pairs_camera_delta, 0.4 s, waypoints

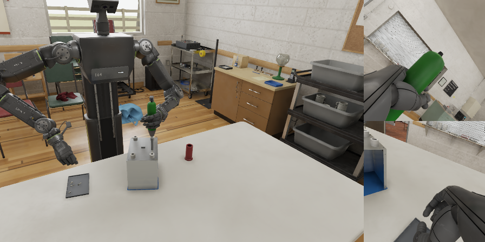R -471 182 1060, 28 73 62, 56 40 -73, 4, tips 15 27 90, 15 52 91, 6 36 62, -8 34 56, -18 33 50. L -158 -10 957, -67 19 -72, -74 -10 67, 0, tips 13 -45 102, 17 -65 105, 4 -39 105, -10 -50 102, -23 -51 91. Base. Camera 791, 5 -90 -44

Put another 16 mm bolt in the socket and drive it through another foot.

R: position x=-9 y=+12 z=+5 rotation rx=-13.4 ry=-8.6 rz=+17.3 grip=+1 thumb thumb_x=+0 thumb_y=+1 thumb_z=+0 index index_x=+0 index_y=-1 index_z=+0 ring ring_x=+0 ring_y=+0 ring_z=+0 little little_x=+1 little_y=+0 little_z=+0 | L: position x=+0 y=+0 z=+0 rotation rx=+0.4 ry=+0.1 rz=-0.3 thumb thumb_x=-1 thumb_y=-25 thumb_z=-15 index index_x=+0 index_y=+8 index_z=+0 middle middle_x=+1 middle_y=+12 middle_z=-7 ring ring_x=+0 ring_y=+0 ring_z=+0 little little_x=+0 little_y=+1 little_z=+0 | base forward=+0 left=+0 turn_left=+0.0
